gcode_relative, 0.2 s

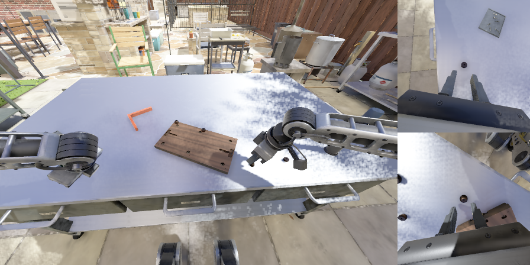R 394 -217 39, 20 17 -97, -66 75 0, 33. L 348 371 66, 20 61 -77, 95 -31 0, 33. Base. Head -2 45. Camera 121 -3 450, 71 -3 -71, -4 -100 0

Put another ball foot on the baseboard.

T2 G91 G1 X0.6 Y4.4 Z-4.2
